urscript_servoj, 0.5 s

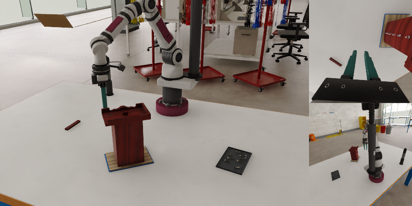R joints 23 27 98 -18 65 14, 377 -159 165, -1 -1 -100, 81 58 -1, 23. Camera 1274 463 649, -83 -37 -41, -40 92 -2
servoj([0.3931, 0.4756, 1.7033, -0.3200, 1.1377, 0.2523])
rq_move(181)

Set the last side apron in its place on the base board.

servoj([0.5659, 0.6984, 1.6436, -0.2588, 0.9395, -0.5223])
rq_move(172)
